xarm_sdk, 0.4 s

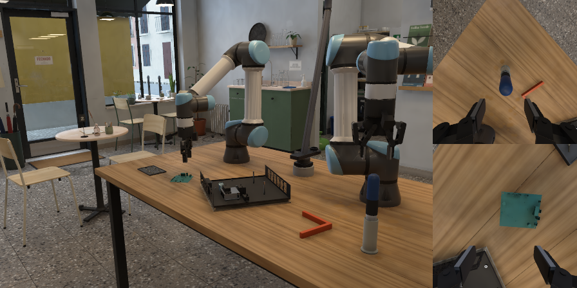R 471 -304 119, 0 1 -100, -73 -68 -1, 84. L 453 601 300, 0 0 -100, 68 -73 0, 60. Camera 1423 1109 567, -61 -76 -22, -78 63 -3
right.set_servo_cartesian([470.6, -303.8, 119.0, -179.4, 0.5, -46.9])
right.set_gripper_position(840)
left.set_servo_cartesian([452.8, 600.7, 299.6, -180.0, 0.0, 42.7])
left.set_gripper_position(597)

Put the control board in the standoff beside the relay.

right.set_servo_cartesian([467.5, -350.0, 120.4, -180.0, 0.1, -50.1])
right.set_gripper_position(843)
left.set_servo_cartesian([452.8, 600.7, 299.7, -180.0, -0.1, 42.7])
